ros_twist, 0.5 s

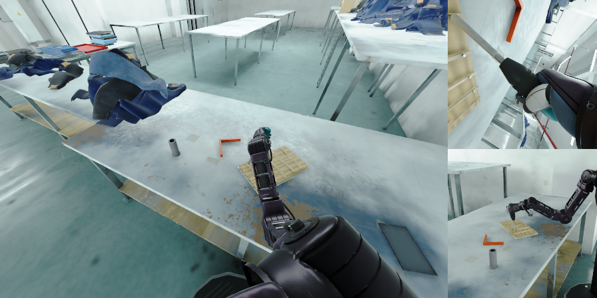R 460 -531 152, -8 -90 -43, 100 -6 -6, 0, tips 15 38 101, 18 44 103, 4 39 101, -9 40 100, -23 52 91. Base. Head -34 44. Camera 119 -49 630, 59 -40 -70, -56 -83 0

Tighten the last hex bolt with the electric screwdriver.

twist: {linear: {x: 0.000, y: -0.001, z: 0.010}, angular: {x: 0.00, y: 0.00, z: 0.00}}
gripper: {position: 0.000}
thumb: {thumb_x: 0.000, thumb_y: 0.000, thumb_z: 0.000}
index: {index_x: 0.000, index_y: 0.000, index_z: 0.000}
middle: {middle_x: 0.000, middle_y: 0.000, middle_z: 0.000}
ring: {ring_x: 0.000, ring_y: 0.000, ring_z: 0.000}
little: {little_x: 0.000, little_y: 0.000, little_z: 0.000}
cmd_vel: {linear: {x: 0.000, y: 0.000}, angular: {z: 0.000}}
head: {pan: 0.00, tilt: 0.00}
